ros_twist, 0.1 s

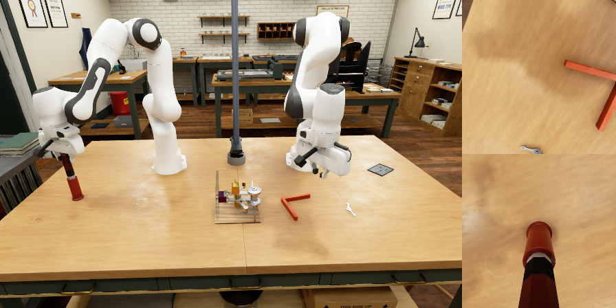R 312 -716 195, 0 0 -100, -36 -93 0, 50. L 536 255 231, 0 0 -100, -88 -47 0, 22. Camera 1300 -54 674, -90 2 -43, 2 100 -1

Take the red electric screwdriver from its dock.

right_twist: {linear: {x: -0.001, y: -0.003, z: -0.018}, angular: {x: 0.00, y: 0.00, z: 0.00}}
right_gripper: {position: 0.010}
left_twist: {linear: {x: 0.000, y: 0.000, z: 0.000}, angular: {x: 0.00, y: 0.00, z: 0.00}}
left_gripper: {position: 0.022}
